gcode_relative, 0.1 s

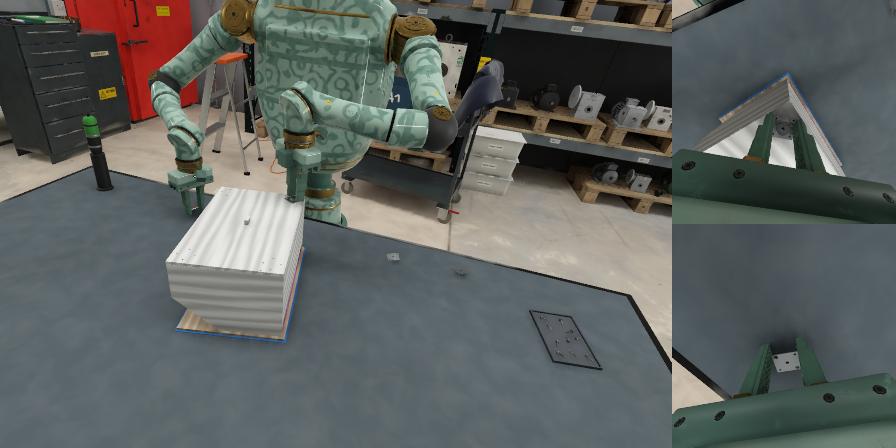R 317 -266 25, 0 1 -100, 92 -38 0, 31. L 374 65 175, 0 0 -100, 52 85 0, 24. Base. Camera 1128 355 574, -84 -20 -51, -29 95 10

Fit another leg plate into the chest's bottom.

T1 G91 G1 X0.8 Y1.6 Z14.8 A2.9 B-0.1 C0.9 S24.5
T2 G91 G1 X0.1 Y-0.3 Z4.7 A-1.0 B0.0 C1.5 S27.1
